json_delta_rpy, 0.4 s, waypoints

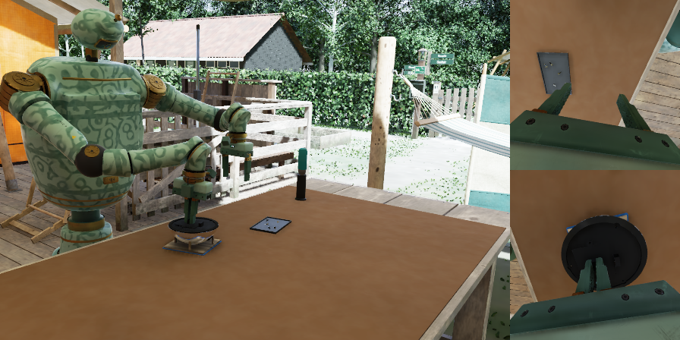R 467 51 81, -6 -6 -100, 95 29 -7, 7. L 422 323 167, 0 0 -100, -100 0 0, 84. Base. Camera 1446 -934 522, -59 78 -20, 80 60 3

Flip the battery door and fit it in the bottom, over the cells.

{"right": {"position": {"x": 0.5, "y": 1.0, "z": -2.2}, "rotation": {"roll": 1.9, "pitch": 0.9, "yaw": 0.0}, "grip": 0.00}, "left": {"position": {"x": 0.2, "y": 0.4, "z": -0.2}}}
